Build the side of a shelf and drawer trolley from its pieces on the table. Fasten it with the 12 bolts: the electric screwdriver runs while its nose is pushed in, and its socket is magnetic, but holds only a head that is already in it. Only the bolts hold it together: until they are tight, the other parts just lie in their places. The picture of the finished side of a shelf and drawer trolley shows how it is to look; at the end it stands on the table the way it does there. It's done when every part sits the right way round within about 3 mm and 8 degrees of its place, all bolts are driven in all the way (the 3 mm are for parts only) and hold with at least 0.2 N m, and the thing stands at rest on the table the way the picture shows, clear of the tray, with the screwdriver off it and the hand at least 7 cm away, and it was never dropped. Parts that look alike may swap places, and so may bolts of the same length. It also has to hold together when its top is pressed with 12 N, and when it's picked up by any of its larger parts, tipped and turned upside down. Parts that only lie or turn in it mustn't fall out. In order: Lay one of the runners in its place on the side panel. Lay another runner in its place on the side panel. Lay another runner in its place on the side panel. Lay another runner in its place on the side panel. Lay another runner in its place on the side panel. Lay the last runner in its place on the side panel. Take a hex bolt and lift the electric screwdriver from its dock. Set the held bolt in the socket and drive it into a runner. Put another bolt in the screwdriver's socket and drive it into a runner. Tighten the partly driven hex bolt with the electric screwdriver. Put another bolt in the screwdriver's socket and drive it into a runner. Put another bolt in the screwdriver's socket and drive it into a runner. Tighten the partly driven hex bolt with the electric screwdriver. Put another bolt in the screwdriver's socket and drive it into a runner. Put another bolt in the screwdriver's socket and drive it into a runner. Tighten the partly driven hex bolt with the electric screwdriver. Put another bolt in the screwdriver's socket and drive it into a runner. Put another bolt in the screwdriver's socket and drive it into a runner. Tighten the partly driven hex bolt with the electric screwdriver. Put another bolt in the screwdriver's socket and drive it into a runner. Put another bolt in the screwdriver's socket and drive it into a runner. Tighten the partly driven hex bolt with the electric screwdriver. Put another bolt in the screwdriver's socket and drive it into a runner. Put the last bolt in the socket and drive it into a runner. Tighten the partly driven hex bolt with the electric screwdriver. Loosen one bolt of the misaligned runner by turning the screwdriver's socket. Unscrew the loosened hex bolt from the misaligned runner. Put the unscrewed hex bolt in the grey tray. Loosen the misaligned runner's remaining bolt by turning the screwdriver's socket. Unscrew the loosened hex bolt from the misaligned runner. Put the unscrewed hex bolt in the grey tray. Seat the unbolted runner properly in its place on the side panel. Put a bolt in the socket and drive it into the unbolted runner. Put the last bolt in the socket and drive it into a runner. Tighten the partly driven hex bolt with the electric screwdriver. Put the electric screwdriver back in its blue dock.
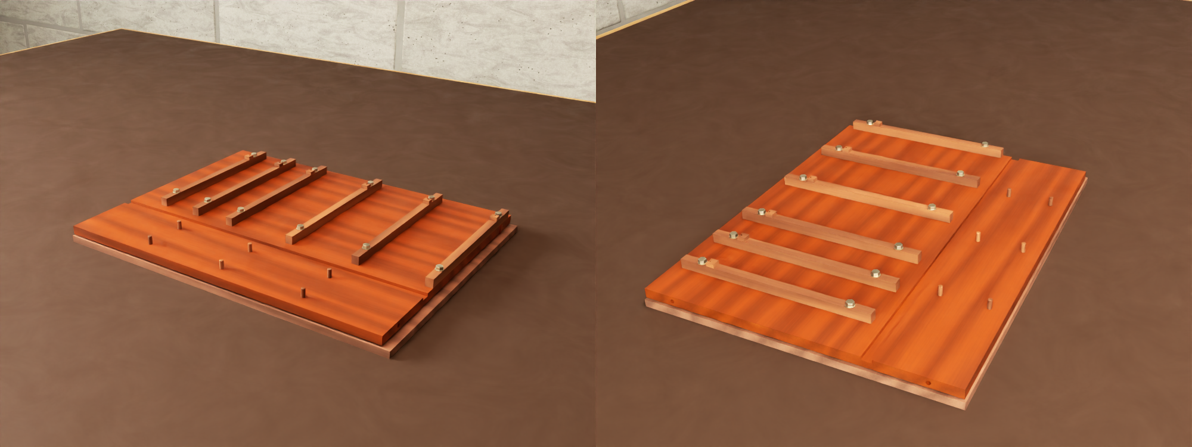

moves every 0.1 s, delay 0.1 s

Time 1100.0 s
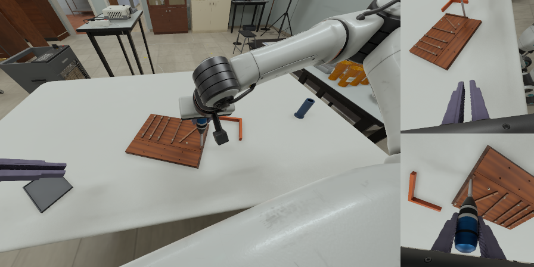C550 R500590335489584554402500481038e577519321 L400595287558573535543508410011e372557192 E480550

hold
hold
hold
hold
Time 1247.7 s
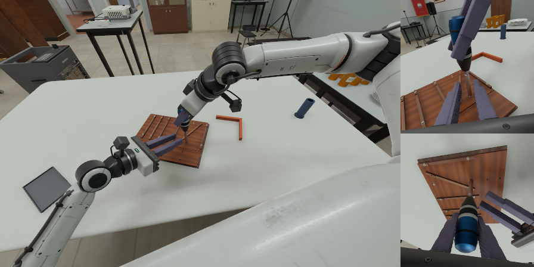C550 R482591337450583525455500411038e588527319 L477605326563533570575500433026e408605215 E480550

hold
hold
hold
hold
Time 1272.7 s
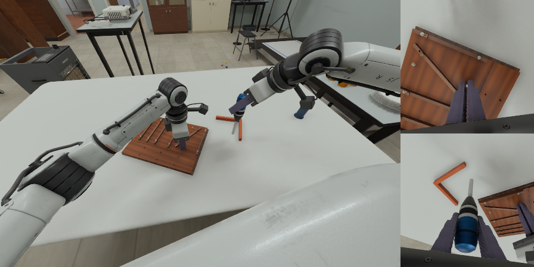C550 R533586348464584541425500434038e623536291 L479620327501600502526501403004e430570273 E480550

L490500484
L490500485
L490500485
L490501485
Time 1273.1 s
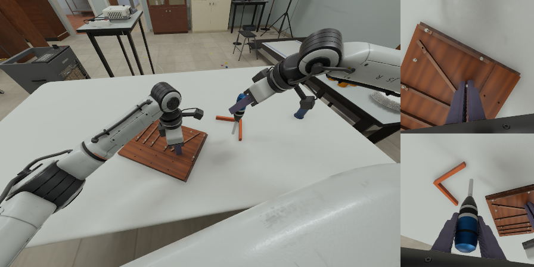C550 R533586348464584541425500434038e623536291 L476620321501600502526501403004e424573270 E480550

L490501485
L490501484
L491500485
L491500486
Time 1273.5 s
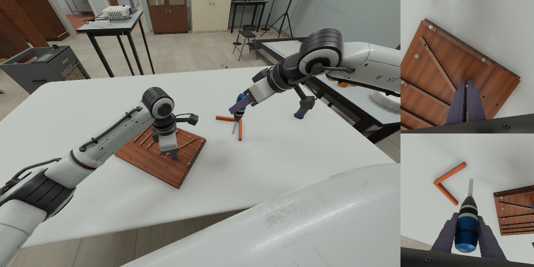C550 R533586348464584541425500434038e623536291 L472620315501600502526501403004e419575267 E480550

L493500489
L496501493
L498501496
hold
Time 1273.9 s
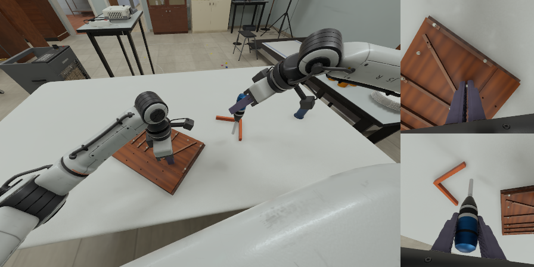C550 R533586348464584541425500434038e624536291 L470620311501600502526501403004e416577264 E480550

hold
hold
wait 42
L499501498499500500515
L499501498499500500508
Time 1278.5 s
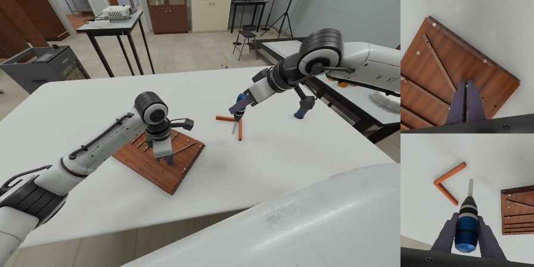C550 R533586348464584541425500434038e623536291 L469620311501600501526501403004e416577264 E480550

hold
L499500499
hold
hold
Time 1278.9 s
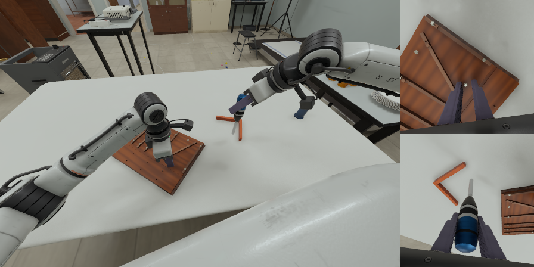C550 R533586348464584541425500434038e623536291 L469620310501600501526500403014e416577264 E480550

hold
L501500502
L502501503
hold
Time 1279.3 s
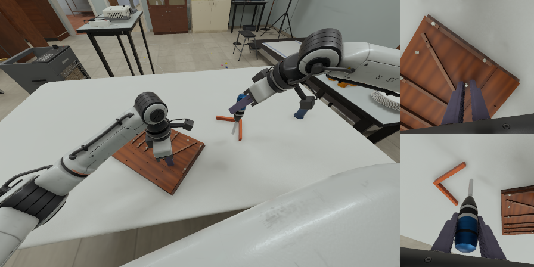C550 R533586348464584541425500434038e624536291 L469620311501600500526500403012e416577264 E480550

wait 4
L500500500500500500497
L500500500500500500497
L500500500500500500505
L500500500500500500505
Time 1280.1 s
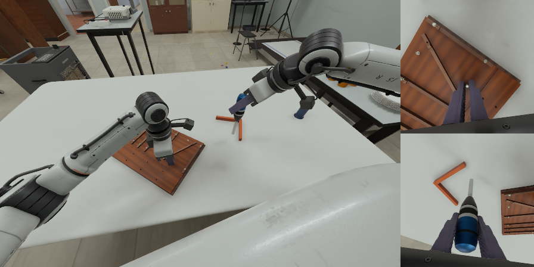C550 R533586348464584541425500434038e624536291 L470621311501600501526500403007e417577264 E480550

L500500500500500500505
hold
L500500500500500500505
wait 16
L500500500500500500514
L500500500500500500507
hold
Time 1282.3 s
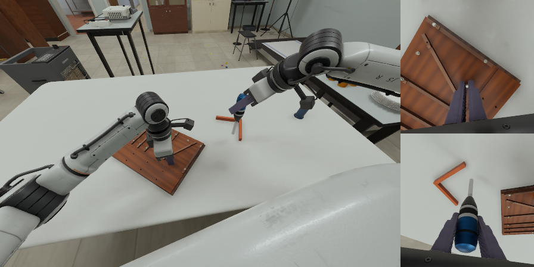C550 R533586348464584541425500434038e624536291 L470621311501600500526500403006e417577264 E480550

hold
L500500500500500500496
hold
hold
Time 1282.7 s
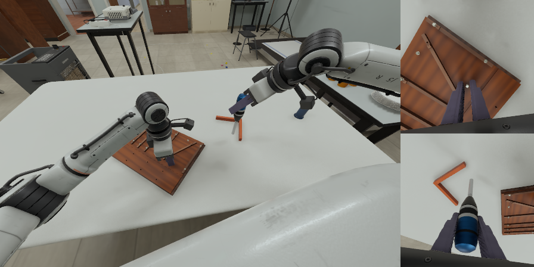C550 R533586348464584541425500434038e623536291 L470621311501600500526500403013e417577264 E480550

L500500500500500500497
hold
hold
hold
hold
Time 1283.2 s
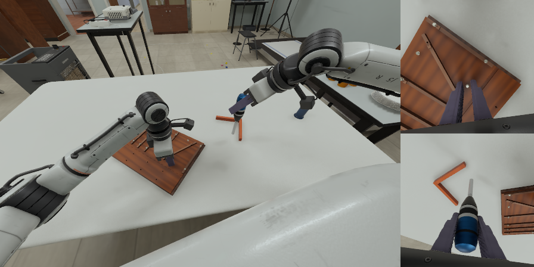C550 R533586348464584541425500434038e623536291 L470621311501600500526500403013e417577264 E480550

hold
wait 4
L500500499500504500500
L500500499500515500500
L500499500500526500500
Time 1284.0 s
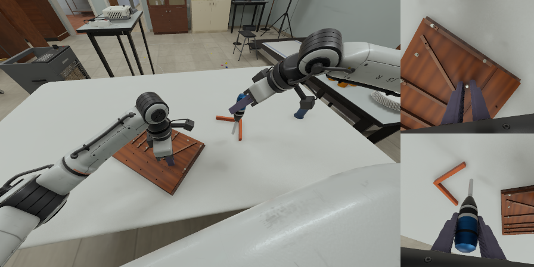C550 R533586348464584541425500434038e623536291 L470621311501600500520500402013e417577264 E480550

L500499500500530500500
L499500500500530500500
L499500500500530500500
L500500500500530500500
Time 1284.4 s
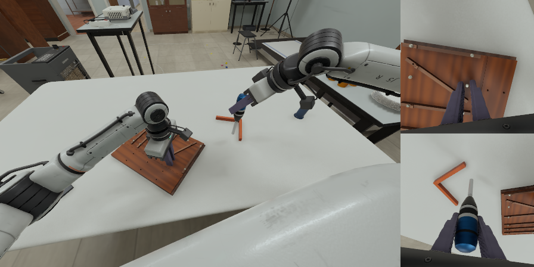C550 R533586348464584541425500434038e623536291 L469621312501600500475500403013e415574265 E480550

L501500500500530500500
L500500500500530500500
L500500500500530500500
L500500500500529500500
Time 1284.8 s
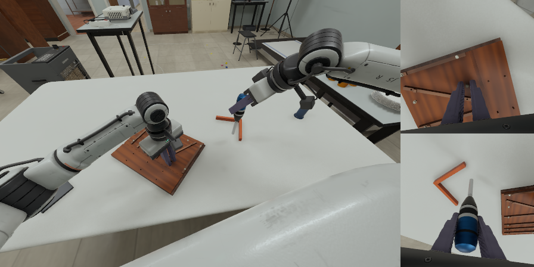C550 R533586348464584541425500434038e623536291 L469621312501600500434500425013e413571266 E480550

L500500499500529501500
L500500499500530501500
L500499500500530500500
L500500500499530500500
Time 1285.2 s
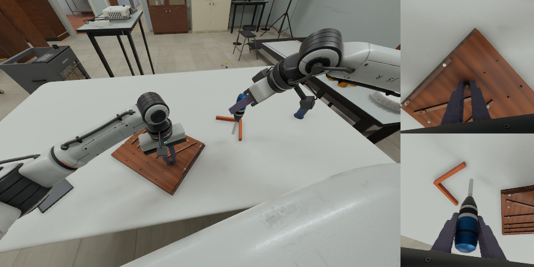C550 R533586348464584541425500434038e623536291 L469621313500600500408500462013e412569267 E480550

L500500500499530500500
L500500500500530500500
L499500500500530500500
L500499500500530500500
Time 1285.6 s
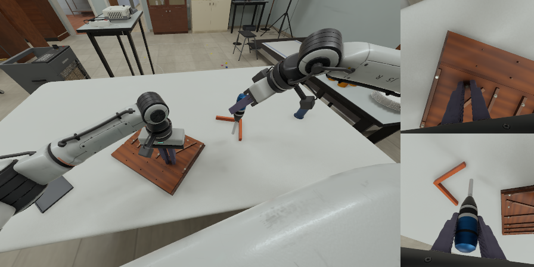C550 R533586348464584541425500434038e623536291 L470621313499600499400499508013e411566267 E480550

L500499500500530500500
L500500500500530500500
L500500500500530500500
L500500500500530500500
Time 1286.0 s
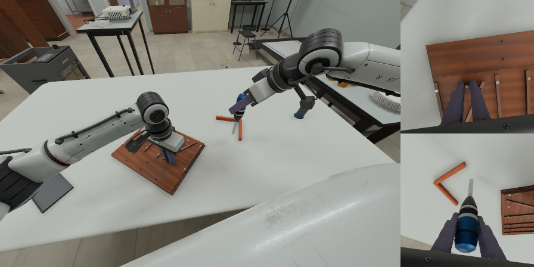C550 R533586348464584541425500434038e624536291 L470621313499600500414500552013e411564268 E480550

L500500500500530500500
L500500500500530500500
L500500500500530501500
L500500500500529501500
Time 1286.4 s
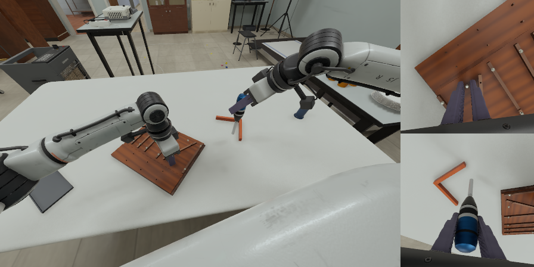C550 R533586348464584541425500434038e624536291 L471621313499600500447499585013e410562268 E480550

L500500500500526500500
L500500499500515500500
hold
hold
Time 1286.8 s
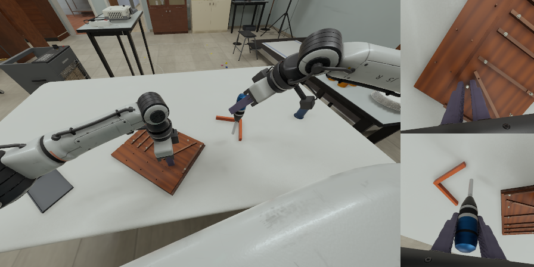C550 R533586348464584541425500434038e624536291 L472621313498600500475499597013e410561268 E480550

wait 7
L500500500500500500496
hold
hold
hold
L500500500500500499497
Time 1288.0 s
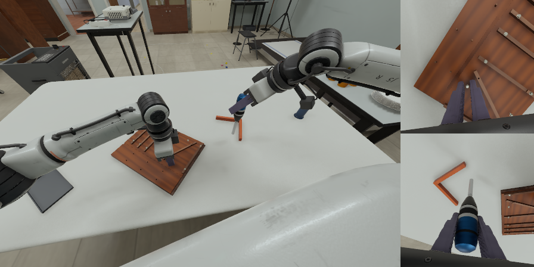C550 R533586348464584541425500434038e623536291 L472621313498600500474499597008e410561268 E480550

hold
hold
hold
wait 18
L500500500500498500500
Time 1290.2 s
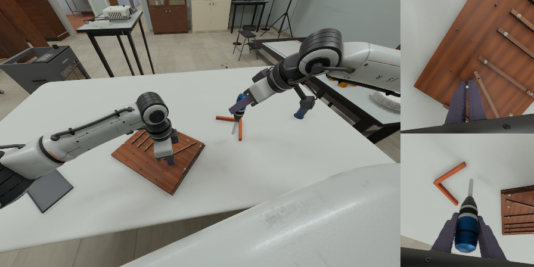C550 R533586348464584541425500434038e624536291 L472621313499600500474499597006e410561268 E480550

L500500500500492500500
L500500500500487500500
L500500500500485500500
L500500500500485500500
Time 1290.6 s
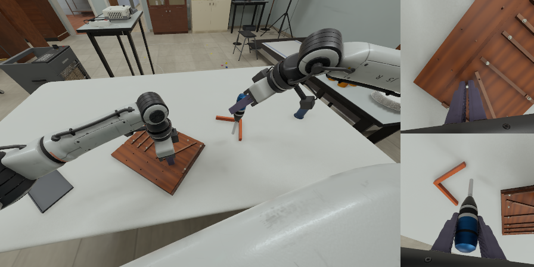C550 R533586348464584541425500434038e623536291 L471621313499600500464499593006e410561268 E480550

L500500500500485500500
L500500500500485500500
L500500500500485500500
L500500500500485500500
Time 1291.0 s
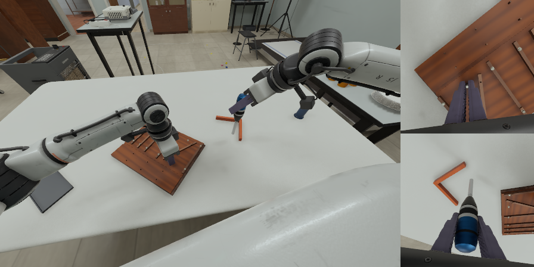C550 R533586348464584541425500434038e623536291 L471621313499600500443499582006e410563268 E480550

L500500500501486500500
L500500500501486500500
L500500500500485500500
L500500500500485500500
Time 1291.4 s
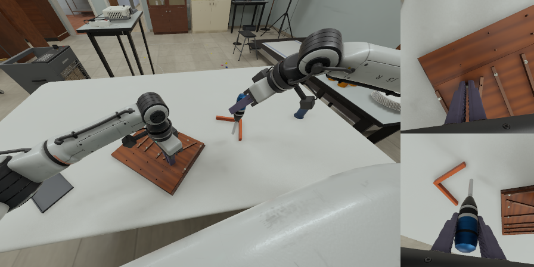C550 R533586348464584541425500434038e624536291 L471621313499600500426499567006e411564268 E480550

L500500500500485500500
L500500500500485500500
L500500500500485500500
L500500500500485500500
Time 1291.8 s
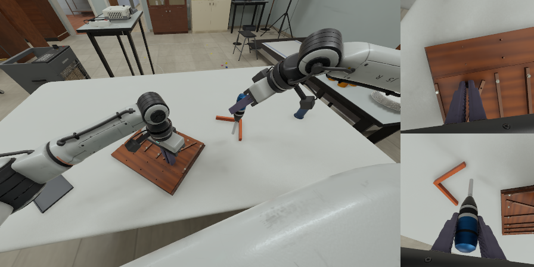C550 R533586348464584541425500434038e624536291 L470621313499600500412499548006e411565267 E480550

L500500500500486500500
L500500500500488500500
L500500500500493500500
hold
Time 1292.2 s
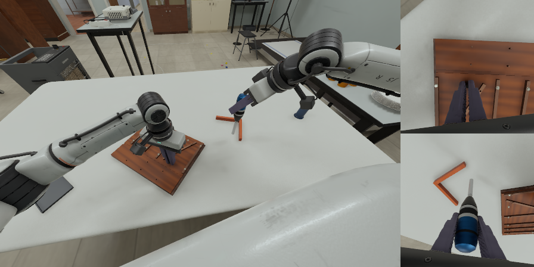C550 R533586348464584541425500434038e623536291 L470621313499600499404499528006e412567267 E480550

hold
hold
L500500500500495500500
L500500500501481500500
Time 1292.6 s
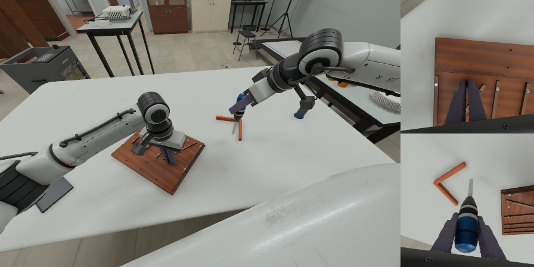C550 R533586348464584541425500434038e624536291 L470621313499600499403499526006e412567267 E480550

L500500501501469500500
L500500501500465499500
L500499500500464499500
L500499500501464500500
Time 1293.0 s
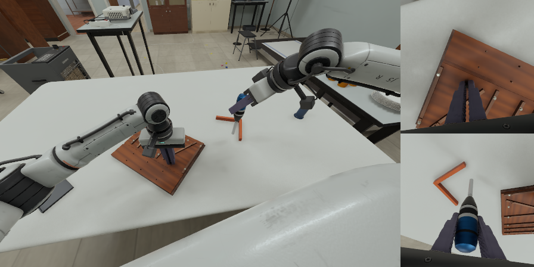C550 R533586348464584541425500434038e623536291 L470621313500600499401499486006e413570267 E480550

L500499500501464500500
L500499500500464500500
L500499500500464500500
L500500500500464500500
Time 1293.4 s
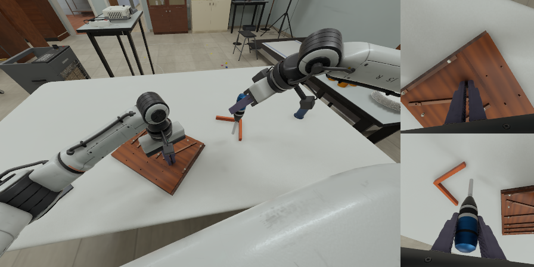C550 R533586348464584541425500434038e624536291 L469621312500600499423500436006e415574265 E480550

L500500500501464500500
L500500500501464500500
L500500500500464499500
L500500500500464499500
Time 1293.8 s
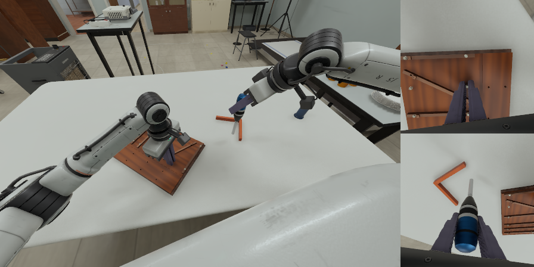C550 R533586348464584541425500434038e623536291 L469621311500600500469500405006e418578264 E480550

L500500500500464500500
L500500500500469500500
L500500500500483500500
L500500500500495500500
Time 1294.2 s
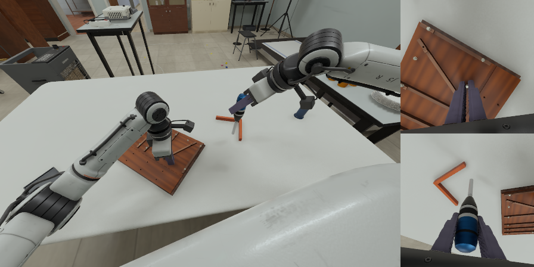C550 R533586348464584541425500434038e623536291 L470621311501600500521500402006e421583262 E480550

hold
hold
L500500500500500500507
hold
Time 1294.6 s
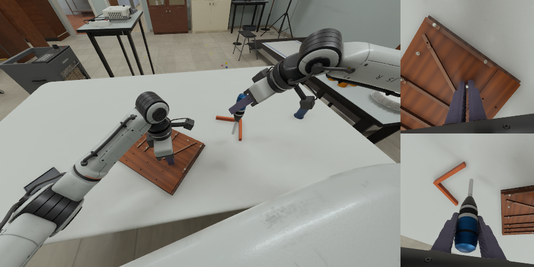C550 R533586348464584541425500434038e624536291 L470621311501600500526500403006e422583262 E480550

hold
hold
hold
hold
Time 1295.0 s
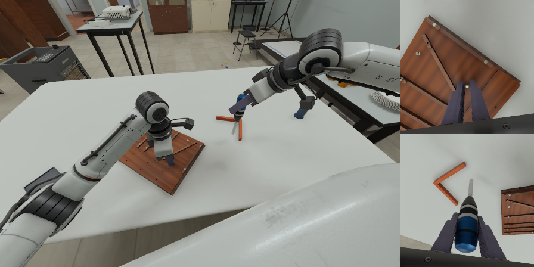C550 R533586348464584541425500434038e624536291 L470621311501600500526500403013e422583262 E480550

hold
hold
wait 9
L500500500500504500500
L500500500500515500500
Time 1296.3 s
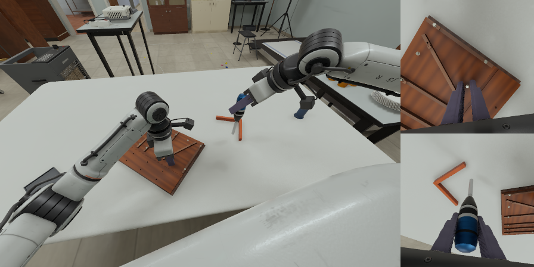C550 R533586348464584541425500434038e624536291 L470621311501600500525500403013e422583262 E480550

L500500500500526500500
L500499500500530500500
L500500499500530500500
L499500500500530500500
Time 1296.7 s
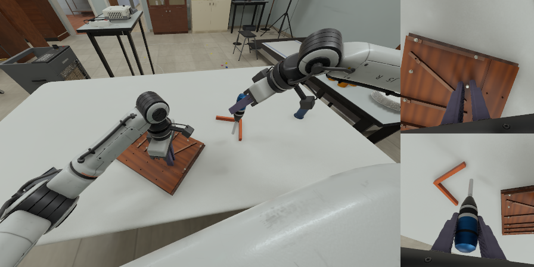C550 R533586348464584541425500434038e624536291 L469621311501600500487500401013e420581263 E480550

L500500500500530500500
L500500500500530500500
L500499499500530500500
L500499500500529500500
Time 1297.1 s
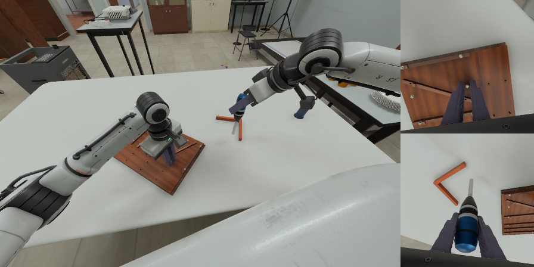C550 R533586348464584541425500434038e623536291 L469621312500600500444500417013e417578264 E480550

L500500500500530500500
L500500500500530500500
L500500500500530500500
L499500500500530501500
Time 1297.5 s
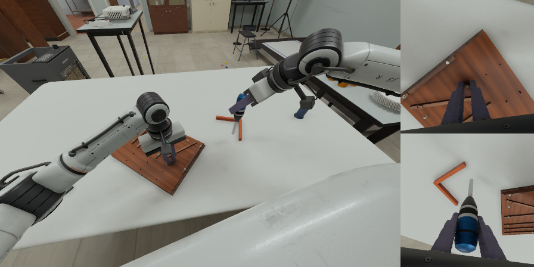C550 R533586348464584541425500434038e624536291 L469621313500600499413500451013e416575265 E480550

L500500500500530501500
L500500500499530500500
L500500500499529500500
L500500500500529500500
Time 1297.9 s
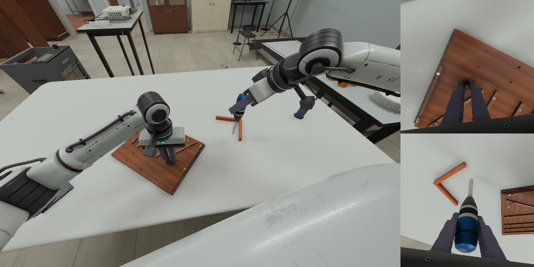C550 R533586348464584541425500434038e623536291 L470621313499600499400499496013e414572266 E480550

L500499500500530500500
L500499499500530500500
L500500500500530500500
L500500500500530500500
